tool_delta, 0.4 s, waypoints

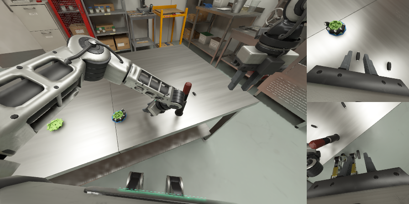R 291 233 265, 0 100 0, 100 0 -8, 34. L -33 441 332, -55 74 38, 56 0 83, 34. Base. Head 5 50. Camera 502, 0 77 64, 100 0 0

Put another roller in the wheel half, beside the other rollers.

R500500500 L471507537505506495500 B500500500
